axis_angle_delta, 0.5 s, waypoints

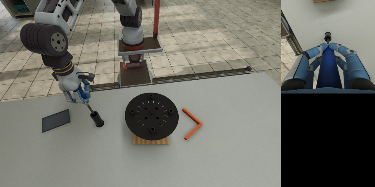R 891 -257 253, 0 0 -100, 98 -20 0, 3, tips 18 -9 146, 18 10 146, -18 10 145, -18 -9 145. Base. Camera 1235 -47 672, -62 6 -78, 13 99 -3

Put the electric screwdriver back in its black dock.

position: -0.3 0.1 -5.4; rotation: -0.95 -0.30 -0.01 0.5; gripper: 0.0; thumb: -0.3 1.8 -1.0; index: 0.9 -2.5 -1.4; middle: 0.8 -2.4 -1.4; ring: 0.8 2.4 -1.4
base: 0.0 0.0 0.0
